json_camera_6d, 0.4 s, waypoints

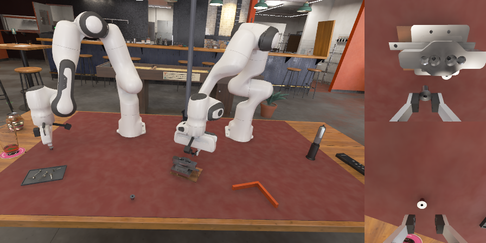R -686 102 982, -6 91 42, 52 38 -76, 30. L 56 148 920, -5 91 42, -92 -21 34, 18. Camera 597, 6 -91 -41
{"right": {"position": [-0.686, 0.102, 0.982], "rotation": [0.853, -0.172, 0.493, 0.519, 0.382, -0.764], "gripper": 0.030}, "left": {"position": [0.056, 0.148, 0.920], "rotation": [-0.400, 0.364, -0.841, -0.915, -0.212, 0.343], "gripper": 0.018}}

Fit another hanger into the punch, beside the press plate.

{"right": {"position": [-0.686, 0.102, 0.982], "rotation": [0.853, -0.172, 0.493, 0.520, 0.381, -0.765], "gripper": 0.030}, "left": {"position": [0.054, 0.163, 0.924], "rotation": [-0.400, 0.357, -0.844, -0.915, -0.211, 0.344], "gripper": 0.008}}
